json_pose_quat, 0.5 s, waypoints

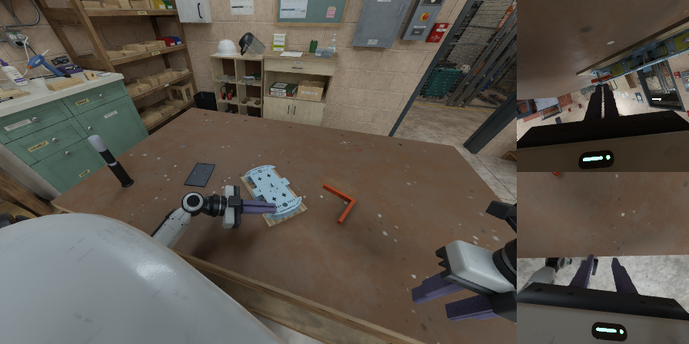R 386 -205 143, 0 0 -100, 9 -100 0, 44. L 460 198 56, 65 -70 -31, 76 61 21, 6. Base. Head 33 43. Camera 139 45 557, 61 40 -68, 54 -84 0
{"right": {"position": [0.386, -0.205, 0.143], "rotation": [0.001, 0.999, 0.045, 0.000], "gripper": 0.044}, "left": {"position": [0.460, 0.198, 0.056], "rotation": [0.562, 0.404, 0.701, -0.174], "gripper": 0.006}, "base": [0.000, 0.000, 0.000], "head": [0.576, 0.750]}

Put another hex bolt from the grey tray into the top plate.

{"left": {"position": [0.459, 0.197, 0.055], "rotation": [0.561, 0.404, 0.702, -0.172], "gripper": 0.000}}
